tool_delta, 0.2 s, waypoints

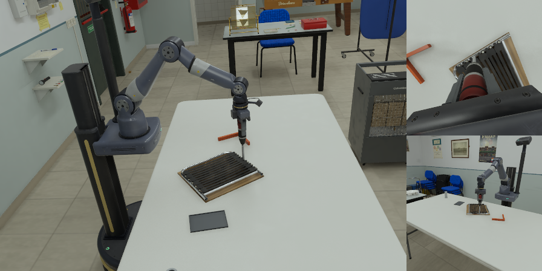R 102 807 1488, 0 100 0, 26 0 -97, 37. Base. Camera 986, -5 48 88, 100 10 0

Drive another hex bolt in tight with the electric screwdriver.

R499500503500500500463 B500500500
